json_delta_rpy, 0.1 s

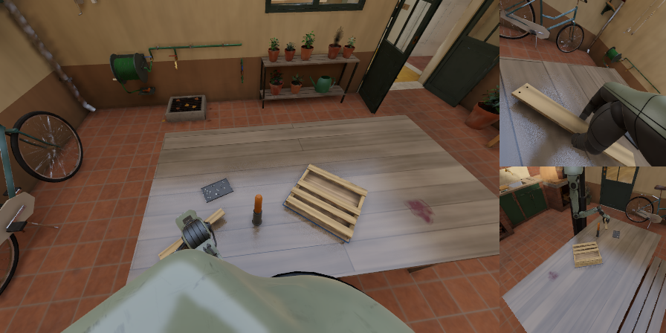R 83 447 49, 4 1 -100, 2 100 1, 18, tips 19 28 149, 21 77 150, 8 54 76, -13 51 68. Base. Head 50 50. Camera 80 59 845, 41 49 -77, 76 -64 0

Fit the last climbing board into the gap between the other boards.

{"arm": {"position": {"x": 2.1, "y": 0.9, "z": 3.0}, "rotation": {"roll": 0.0, "pitch": 0.0, "yaw": -0.5}, "grip": 0.03}}
